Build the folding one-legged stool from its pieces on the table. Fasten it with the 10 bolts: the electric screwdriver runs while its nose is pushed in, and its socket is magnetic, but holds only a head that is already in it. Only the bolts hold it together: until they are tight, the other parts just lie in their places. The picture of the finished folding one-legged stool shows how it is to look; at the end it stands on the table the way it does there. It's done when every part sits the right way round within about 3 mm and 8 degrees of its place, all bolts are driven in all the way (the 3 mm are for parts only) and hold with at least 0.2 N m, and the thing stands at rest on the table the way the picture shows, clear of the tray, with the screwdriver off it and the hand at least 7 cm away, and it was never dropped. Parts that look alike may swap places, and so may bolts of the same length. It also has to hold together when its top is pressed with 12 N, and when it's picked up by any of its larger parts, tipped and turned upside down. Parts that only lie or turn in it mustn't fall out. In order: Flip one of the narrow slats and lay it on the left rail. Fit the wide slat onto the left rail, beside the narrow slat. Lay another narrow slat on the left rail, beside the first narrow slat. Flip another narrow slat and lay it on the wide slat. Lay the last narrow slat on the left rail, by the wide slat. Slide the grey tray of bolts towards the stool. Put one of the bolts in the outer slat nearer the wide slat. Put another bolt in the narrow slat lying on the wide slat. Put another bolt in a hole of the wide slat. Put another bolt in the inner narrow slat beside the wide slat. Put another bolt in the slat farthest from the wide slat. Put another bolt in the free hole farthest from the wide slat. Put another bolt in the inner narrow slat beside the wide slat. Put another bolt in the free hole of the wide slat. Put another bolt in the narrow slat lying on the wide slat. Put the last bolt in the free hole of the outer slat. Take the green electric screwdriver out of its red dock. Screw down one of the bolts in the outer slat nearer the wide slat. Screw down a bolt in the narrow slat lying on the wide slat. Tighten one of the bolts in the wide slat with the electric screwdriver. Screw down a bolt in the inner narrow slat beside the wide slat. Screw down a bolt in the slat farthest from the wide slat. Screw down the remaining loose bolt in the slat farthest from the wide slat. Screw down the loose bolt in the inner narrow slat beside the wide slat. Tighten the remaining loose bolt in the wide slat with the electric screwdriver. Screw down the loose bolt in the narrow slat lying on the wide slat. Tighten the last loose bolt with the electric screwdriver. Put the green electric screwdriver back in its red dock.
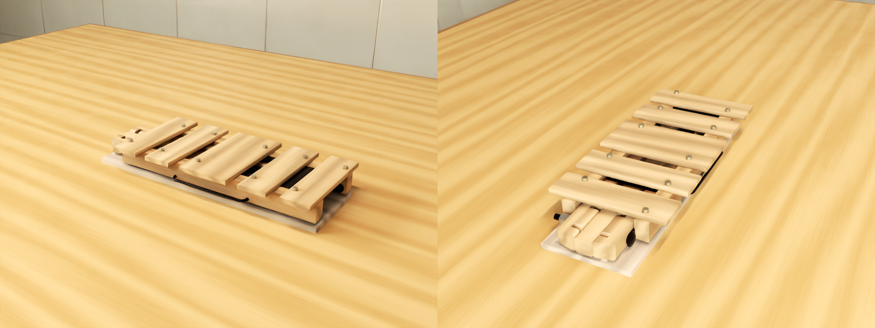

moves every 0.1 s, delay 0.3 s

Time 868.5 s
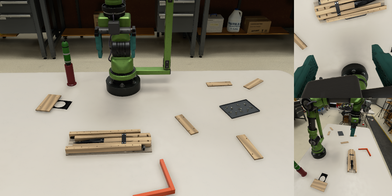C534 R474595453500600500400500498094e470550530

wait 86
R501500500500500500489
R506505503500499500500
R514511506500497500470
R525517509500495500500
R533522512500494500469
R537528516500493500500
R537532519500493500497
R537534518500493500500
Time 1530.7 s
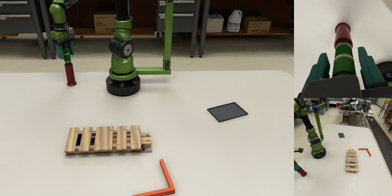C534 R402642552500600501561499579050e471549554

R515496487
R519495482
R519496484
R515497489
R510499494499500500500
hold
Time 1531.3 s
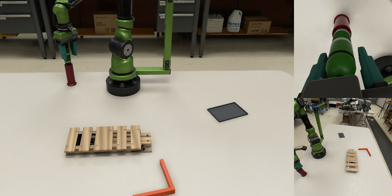C534 R408640547500600501561500579050e478551559

hold
R500500500
hold
hold
hold
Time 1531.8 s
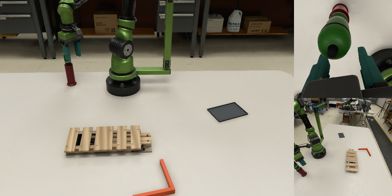C534 R412640544500600500561500579050e482552563

hold
hold
hold
hold
hold
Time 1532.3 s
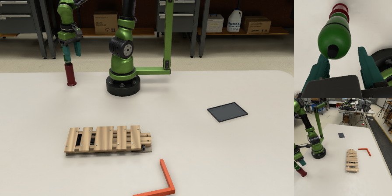C534 R412640544500600500561500579050e482552563

hold
hold
hold
hold
hold
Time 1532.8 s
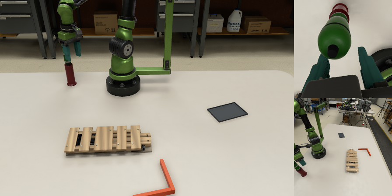C534 R412640544500600500561500579050e482552563

done
